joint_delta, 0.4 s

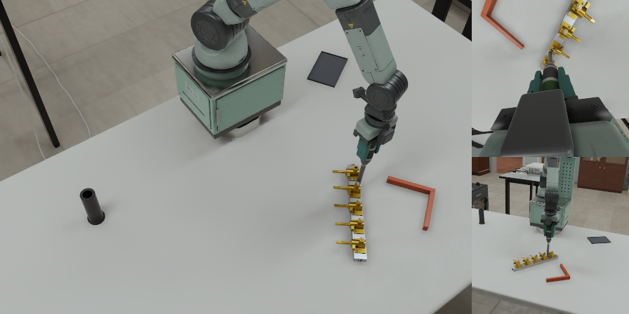R joints -21 37 -1 108 2 35 18, 438 127 178, 0 0 -100, 0 -100 0, 32. Camera 962 -648 1276, -50 35 -79, 57 82 0

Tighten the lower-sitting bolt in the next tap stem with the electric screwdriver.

R501502500497500500499490
